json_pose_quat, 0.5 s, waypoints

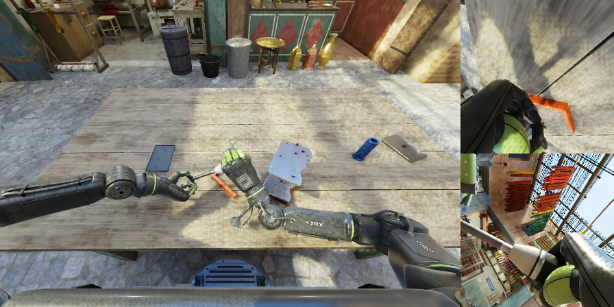R 439 10 167, 95 26 -15, -2 55 83, 0, tips 15 43 122, 21 50 125, 4 44 121, -12 47 122, -27 89 109. L 399 125 87, 77 -58 -26, 56 43 71, 0, tips 18 -39 106, 19 -52 108, 6 -45 63, -10 -43 56, -22 -41 51. Base. Head 0 50. Camera 99 1 577, 64 0 -77, 0 -100 0
{"right": {"position": [0.439, 0.010, 0.167], "rotation": [0.522, 0.274, 0.709, 0.387], "gripper": 0.000, "thumb": [0.015, 0.043, 0.122], "index": [0.021, 0.050, 0.125], "middle": [0.004, 0.044, 0.121], "ring": [-0.012, 0.047, 0.122], "little": [-0.027, 0.089, 0.109]}, "left": {"position": [0.399, 0.125, 0.087], "rotation": [0.605, 0.533, 0.589, 0.059], "gripper": 0.000, "thumb": [0.018, -0.039, 0.106], "index": [0.019, -0.052, 0.108], "middle": [0.006, -0.045, 0.063], "ring": [-0.010, -0.043, 0.056], "little": [-0.022, -0.041, 0.051]}, "base": [0.000, 0.000, 0.000], "head": [0.001, 0.872]}

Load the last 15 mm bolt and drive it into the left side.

{"right": {"position": [0.438, 0.010, 0.167], "rotation": [0.522, 0.274, 0.710, 0.385], "thumb": [0.020, 0.064, 0.113], "index": [0.018, 0.022, 0.109], "middle": [0.004, 0.043, 0.121]}, "left": {"thumb": [0.018, -0.043, 0.105], "index": [0.021, -0.046, 0.104], "middle": [0.006, -0.045, 0.064], "little": [-0.021, -0.041, 0.051]}}
